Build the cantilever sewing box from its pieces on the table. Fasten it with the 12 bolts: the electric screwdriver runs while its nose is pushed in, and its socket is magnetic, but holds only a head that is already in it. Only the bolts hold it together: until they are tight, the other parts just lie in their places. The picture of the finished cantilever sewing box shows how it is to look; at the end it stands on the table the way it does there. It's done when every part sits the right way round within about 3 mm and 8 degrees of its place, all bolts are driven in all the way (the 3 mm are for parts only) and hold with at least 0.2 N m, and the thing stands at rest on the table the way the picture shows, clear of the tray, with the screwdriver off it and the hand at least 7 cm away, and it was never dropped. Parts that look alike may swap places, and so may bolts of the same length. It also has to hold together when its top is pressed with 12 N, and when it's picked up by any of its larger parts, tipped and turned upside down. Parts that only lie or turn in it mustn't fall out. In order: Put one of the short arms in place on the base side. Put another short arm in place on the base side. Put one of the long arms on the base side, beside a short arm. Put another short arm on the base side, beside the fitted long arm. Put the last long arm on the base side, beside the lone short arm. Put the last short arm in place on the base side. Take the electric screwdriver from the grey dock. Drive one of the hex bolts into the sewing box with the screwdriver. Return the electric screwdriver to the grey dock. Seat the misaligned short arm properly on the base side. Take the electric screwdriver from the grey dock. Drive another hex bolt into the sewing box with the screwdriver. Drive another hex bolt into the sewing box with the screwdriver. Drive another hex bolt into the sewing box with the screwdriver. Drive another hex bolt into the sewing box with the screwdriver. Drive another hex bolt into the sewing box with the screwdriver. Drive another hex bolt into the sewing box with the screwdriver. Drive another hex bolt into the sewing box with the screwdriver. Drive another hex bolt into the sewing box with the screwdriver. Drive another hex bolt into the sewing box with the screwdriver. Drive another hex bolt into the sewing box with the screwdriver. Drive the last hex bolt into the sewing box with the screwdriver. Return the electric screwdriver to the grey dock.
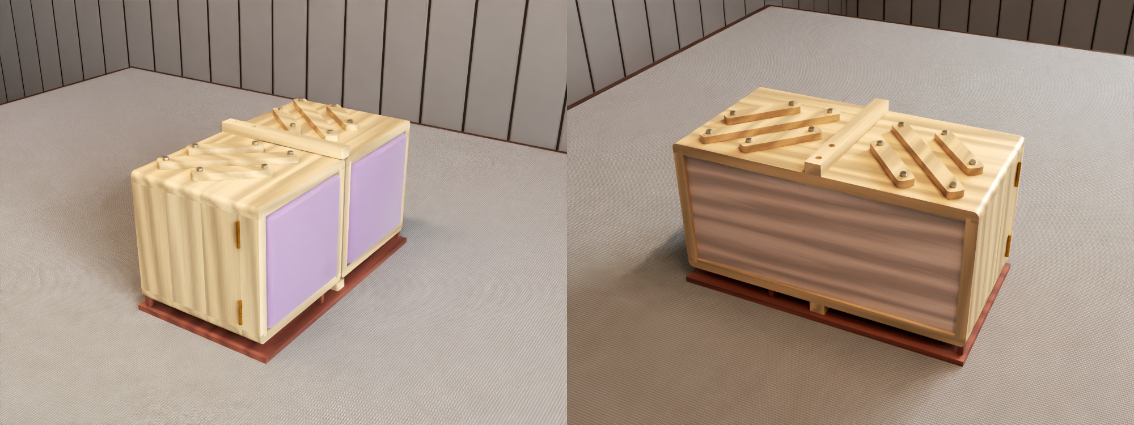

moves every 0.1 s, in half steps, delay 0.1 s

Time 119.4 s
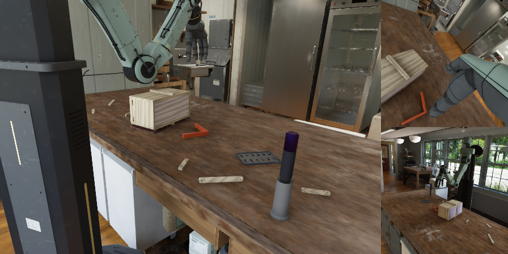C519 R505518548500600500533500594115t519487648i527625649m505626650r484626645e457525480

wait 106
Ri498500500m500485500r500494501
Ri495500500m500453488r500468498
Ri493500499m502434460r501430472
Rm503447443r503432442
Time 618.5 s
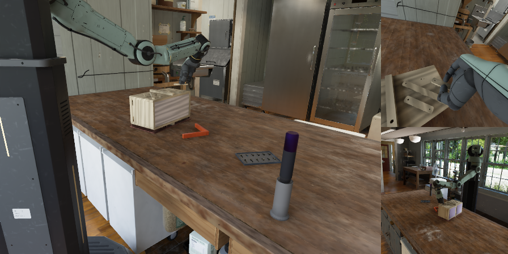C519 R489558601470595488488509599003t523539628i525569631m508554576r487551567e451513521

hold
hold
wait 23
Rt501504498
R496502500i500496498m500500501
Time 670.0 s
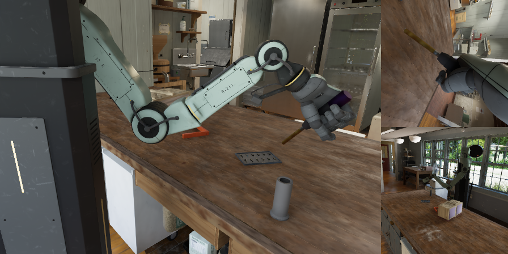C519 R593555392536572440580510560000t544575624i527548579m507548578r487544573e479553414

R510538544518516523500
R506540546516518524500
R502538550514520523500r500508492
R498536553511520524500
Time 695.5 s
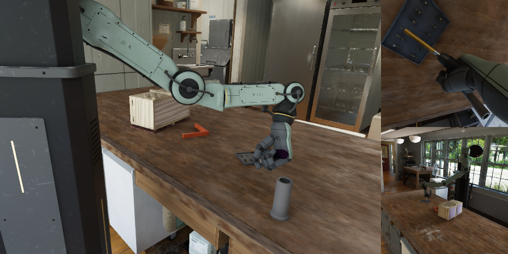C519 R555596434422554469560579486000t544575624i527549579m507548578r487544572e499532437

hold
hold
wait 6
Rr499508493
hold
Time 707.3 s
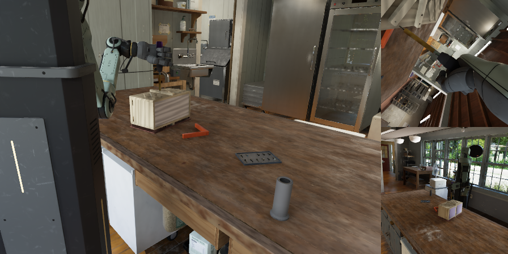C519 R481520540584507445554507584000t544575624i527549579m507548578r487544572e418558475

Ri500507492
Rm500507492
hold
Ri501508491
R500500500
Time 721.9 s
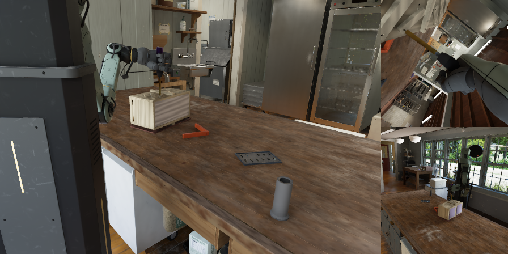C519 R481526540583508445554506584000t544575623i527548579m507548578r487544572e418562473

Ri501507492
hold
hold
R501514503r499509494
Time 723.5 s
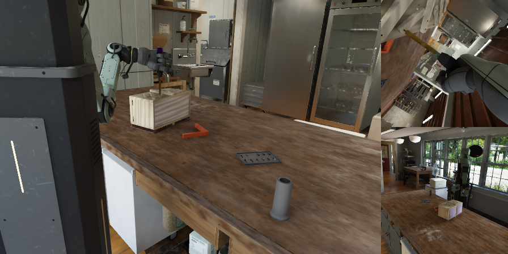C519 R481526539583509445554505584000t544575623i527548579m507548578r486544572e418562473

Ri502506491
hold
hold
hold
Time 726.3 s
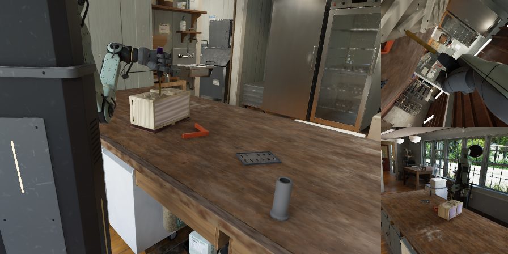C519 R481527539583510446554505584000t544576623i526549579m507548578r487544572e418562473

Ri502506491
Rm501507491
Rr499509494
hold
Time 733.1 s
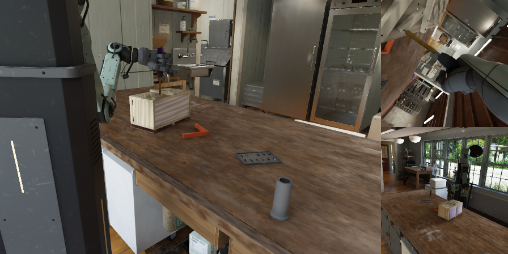C519 R482527539583511446554505584000t544576623i527549579m507548578r487544572e418562473

hold
Rr499509494
hold
hold
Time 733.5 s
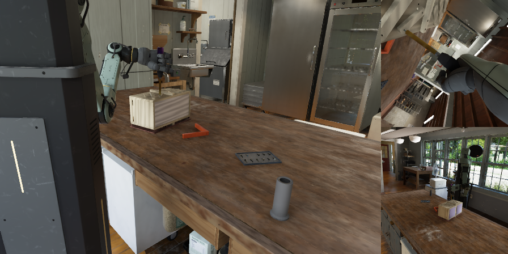C519 R482527539583511446554505584000t544576623i527548579m507548578r487544572e418562473

hold
hold
hold
Ri501507492
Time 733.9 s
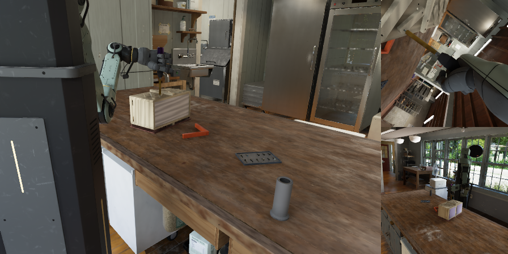C519 R482527539583511446554505584000t544576623i527548579m507548578r487544572e418562473

hold
hold
hold
Ri500507491r500509494
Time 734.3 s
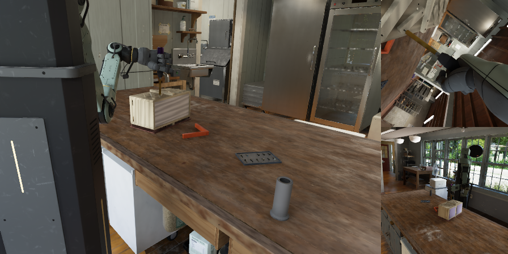C519 R482527539583511446554505584000t544576623i527548579m507548578r487544572e418562473

hold
hold
hold
hold
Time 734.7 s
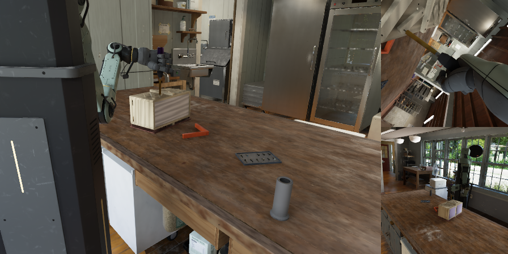C519 R482527539583511446554505584000t544576623i526549579m507548578r487544572e418562473

Rm500506490
Ri501506491r499508493
hold
hold
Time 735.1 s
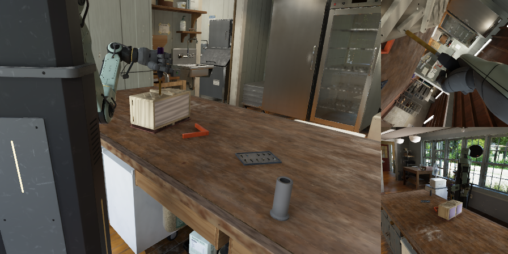C519 R482527539583511446554505584000t544576623i526548579m507548578r487544572e418562473

hold
Ri502507492m501507491
hold
hold
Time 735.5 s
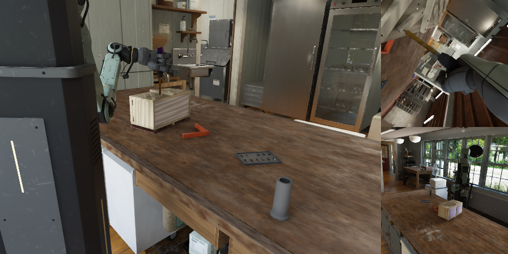C519 R482527539583511445554505584000t544575623i527548579m507548578r487544572e418562473

hold
hold
Ri501507492
hold
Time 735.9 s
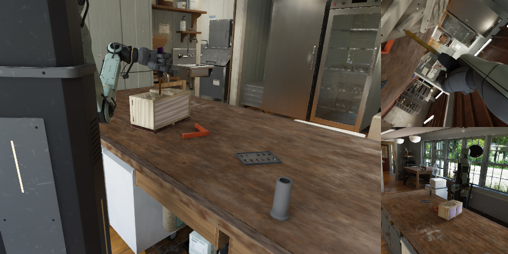C519 R482527539583511446554505584000t544575623i527548579m507548578r487544572e418562473

Rr500509494
hold
hold
hold
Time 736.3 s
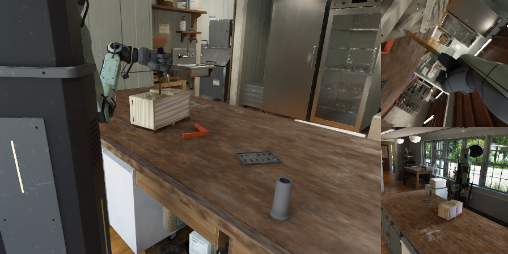C519 R482527539583511446554505584000t544576623i527548579m507548578r487544572e418562473

Rr499509494
hold
Rm501507492
hold
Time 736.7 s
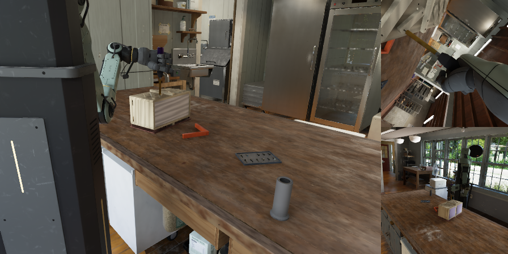C519 R482527539583511446554505584000t544576623i527548579m507548578r487544572e418562473

hold
hold
hold
hold
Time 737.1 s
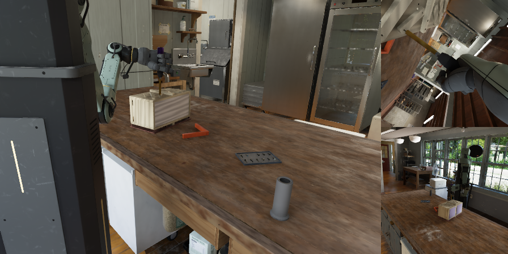C519 R482527539583511446554505584000t544576623i527548579m507548579r487544572e418562473

Ri500507492
Rm501507491
hold
Ri501507492
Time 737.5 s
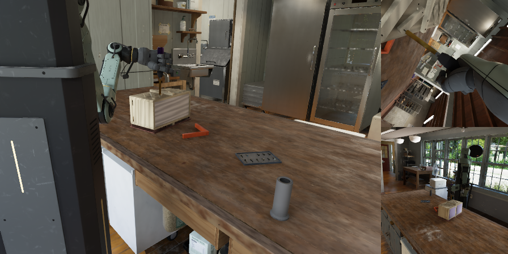C519 R482527539583511446554505584000t544576623i526549579m507548579r487544572e418562473

hold
hold
R500516504
R497514505m500506490
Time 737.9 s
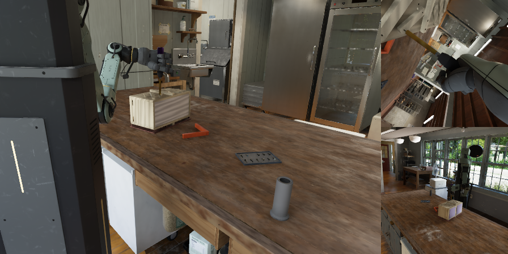C519 R482527539583511446554505584000t544576623i527549579m507548579r487544572e418562473

R497512505
R497508505
R499506506
R500504504r499508493
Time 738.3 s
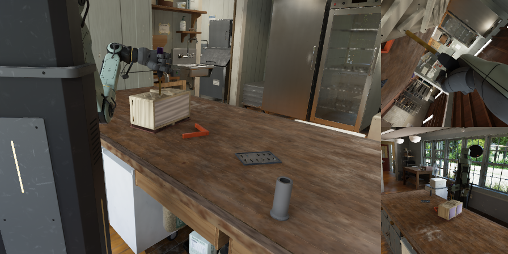C519 R481527539583509445554505584000t544576623i527549579m507548579r487544572e418562473

R499502502
R499502502
R499502502
R498500503i502507492
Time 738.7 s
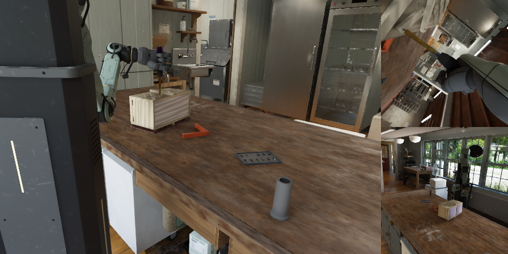C519 R481526540583508445554506584000t544576623i527548579m507548578r487544572e418562474

R498500503m501507491
R497500501
Ri501507492
hold
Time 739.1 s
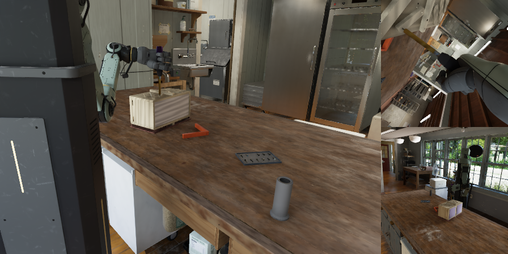C519 R481525540583506445554506584000t544576623i527548579m507548578r487544572e418561474

hold
R500502500
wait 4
R500494500i500507492
R500484500e499484497
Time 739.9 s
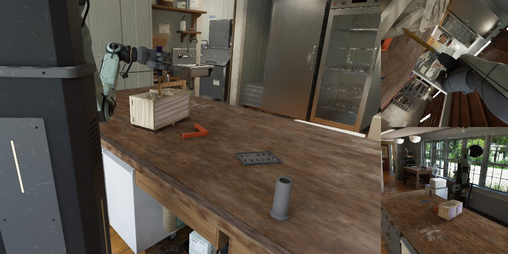C519 R480525540583506445555506584000t544576623i527548579m507548578r487544572e418561474

R500478500e500474496
R500484500r499509494
R500494500500500500500
R500498500
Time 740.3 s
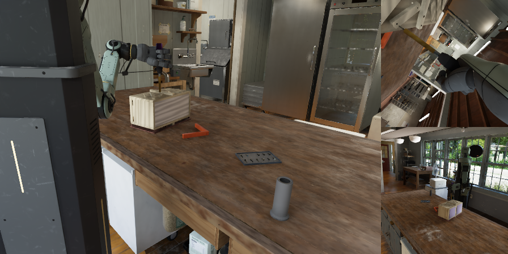C519 R480521540583505445555507584000t544576623i527548579m507548578r487544572e418558474

hold
hold
hold
Ri501507492
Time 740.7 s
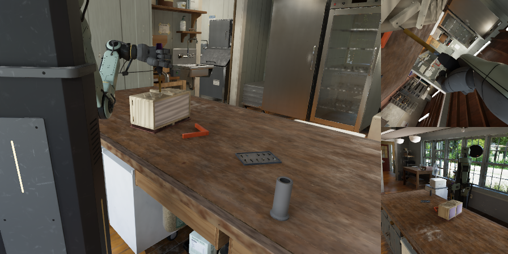C519 R480521540583505445555507583000t544576623i527549579m507548579r487544572e418558474

hold
hold
hold
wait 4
Rm500506490r499508493
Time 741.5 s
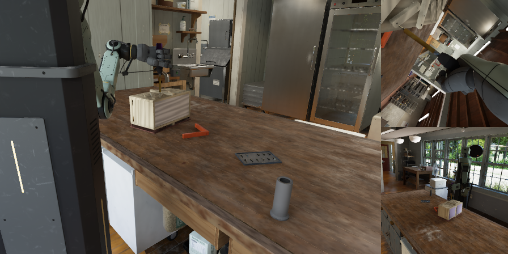C519 R480521540583505445555507584000t544576623i527548579m507548579r487544572e418558474

hold
hold
hold
hold
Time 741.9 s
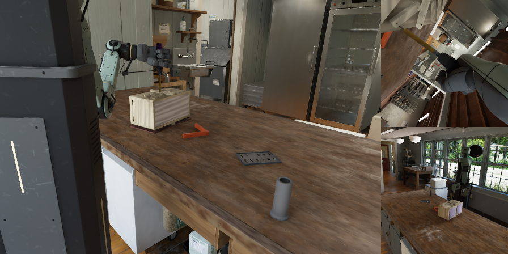C519 R480521540583505445555507584000t544576623i527548579m507548578r487544572e418558474

hold
hold
hold
Rm500507491
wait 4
Rm501507491
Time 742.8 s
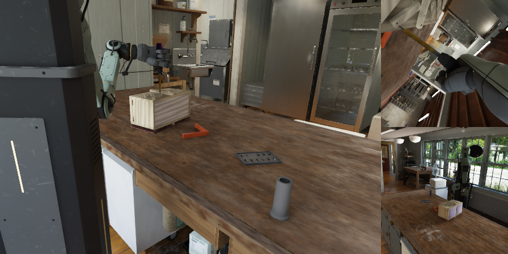C519 R480521540583505445555507584000t544576623i527548579m507548578r487544572e418558474

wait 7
Rr500509494
hold
hold
hold
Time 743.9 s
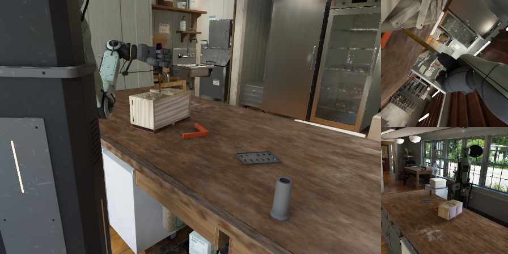C519 R480521540583505445555507584000t544576623i527549579m507548579r487544572e418558474

hold
hold
Rr499508494
hold
hold
Rr499508493
hold
Ri501506492
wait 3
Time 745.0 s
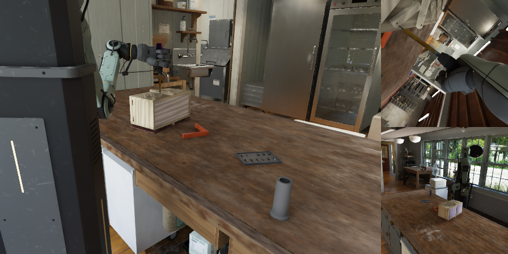C519 R480521540583505445555507584000t544576623i527548579m507548579r487544572e418558474

hold
R498490496m500506490r498508494
R492482490
R477476469503500499500
R465476450
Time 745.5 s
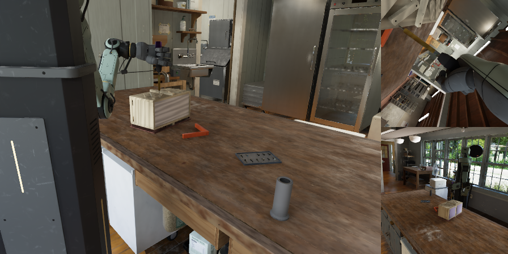C519 R479519539583505445555506584000t544576623i527548579m507548578r486544572e417558474

R473494457
R487516480501502498500
R496522495m500507491r500509494
R500518500
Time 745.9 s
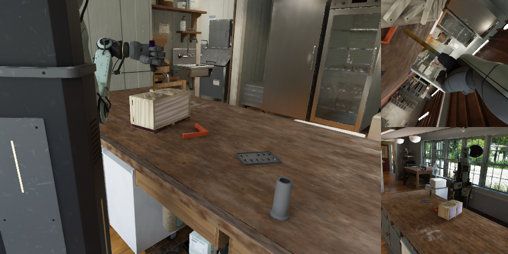C519 R474519531584504445555505584000t544576623i527548579m507548578r486544572e415561468

R500508500
hold
hold
hold
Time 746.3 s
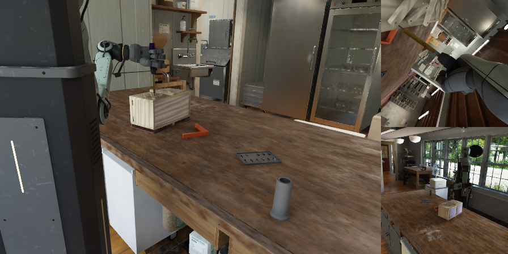C519 R474521531583503445555505583000t544576623i527548579m507548579r487544572e415562467

Ri501507492r499508493
hold
R501500498
hold
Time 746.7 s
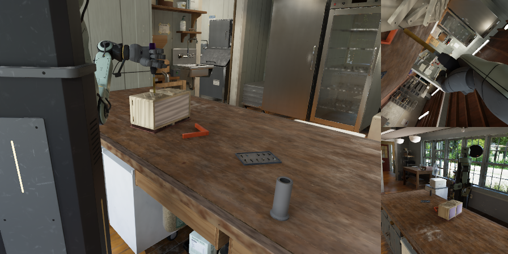C519 R474521531583503445555505583000t544576623i527548579m507548578r487544572e415562467

Rm501507491
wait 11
Ri500507492
R496498500
R492498497
R492500497
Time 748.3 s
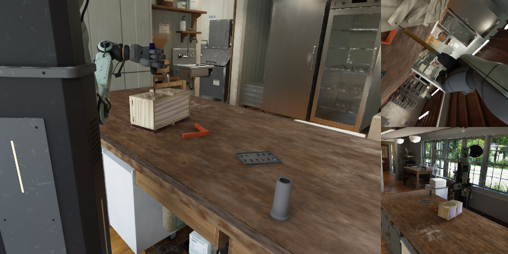C519 R474521531583503445555505583000t544576623i527548579m507548578r487544572e415562467

hold
hold
Ri501507492
R500498500m500506491r499509494
hold
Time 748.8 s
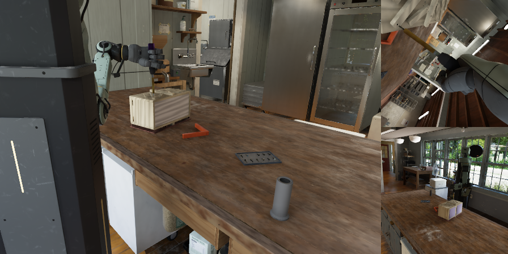C519 R473521531583503445555505583000t544576623i527548579m507548578r487544572e415562467

hold
hold
hold
hold
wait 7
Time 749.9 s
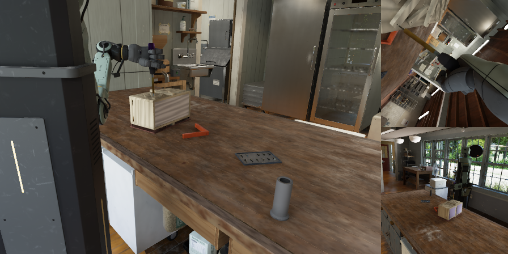C519 R473521531583503445555505583000t544576623i527548579m507548579r487544572e415562467

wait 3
R503500499
hold
hold
Rr499508493
hold
hold
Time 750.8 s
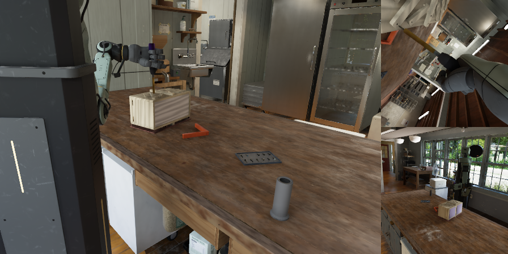C519 R474521531583503445555505583000t544576623i527548579m507548579r487544572e415562467

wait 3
Ri502507492
hold
hold
R499500502i501507492
hold
hold
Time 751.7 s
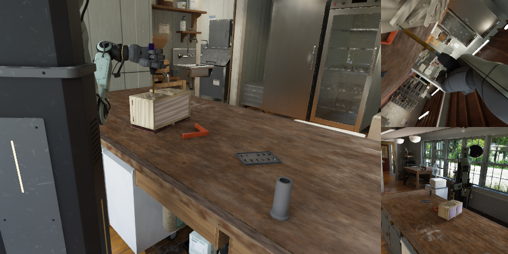C519 R473522531583503445555505583000t544576623i527548579m507548578r487544572e415562467

R498498499
hold
hold
Ri500507492
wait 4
R500500500
R500504500
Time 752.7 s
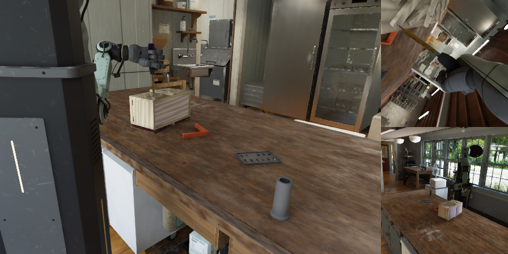C519 R473522531583503445555505583000t544576623i527548579m507548578r487544572e415562467

R500508500
R500508500e500510500
Ri501507492
R500502500
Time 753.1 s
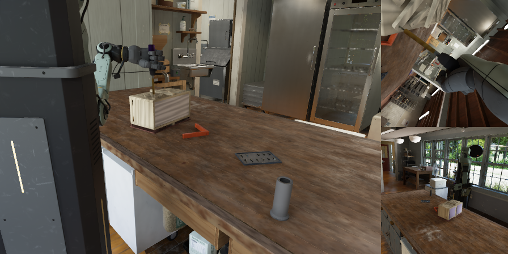C519 R473523531583504445555505583000t544576623i527548579m507548578r487544572e415562467

hold
Rr499509494
Rm501507491
hold
hold
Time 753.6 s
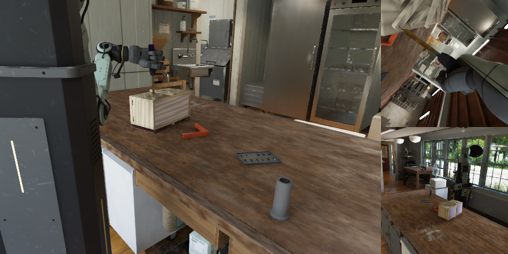C519 R473523531583504445555505583000t544576623i527548579m507548578r487544572e415563467

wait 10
Rm500506490
hold
hold
R500494500
R500486500e499486497
R500484500
R498492499
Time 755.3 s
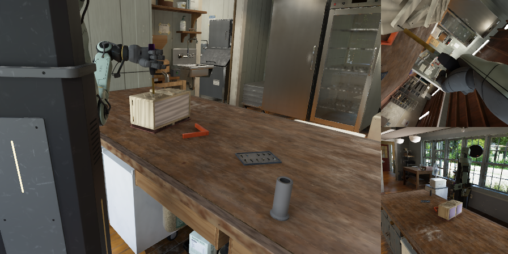C519 R473521531583504445555505583000t544576623i527548579m507548578r487544572e415562467

hold
hold
hold
hold
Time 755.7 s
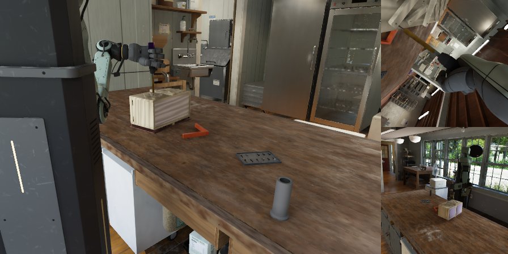C519 R473520531583503445555505583000t544576623i527548579m507548578r487544572e415561467

hold
hold
Rm501507491
hold
Rr499508493
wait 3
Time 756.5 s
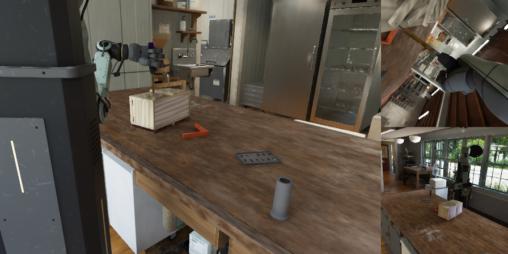C519 R473520531583503445555505583000t544576623i527548579m507548578r487544572e415561467

hold
hold
hold
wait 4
R503500499i502507492
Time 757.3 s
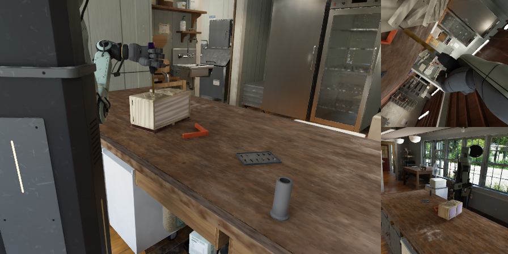C519 R473520531583503445555505583000t544576623i527548579m507548578r487544572e415561467

R506504499502498504500
R507508497r500509494
hold
Ri501507492
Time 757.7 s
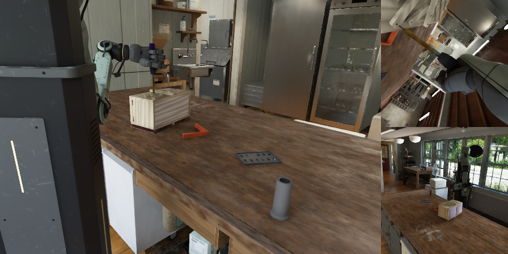C519 R474522531584505446554505584000t544576623i528548579m507548579r487544572e415561466

Rm500506490
Ri500507492
Rr499508493
hold
hold
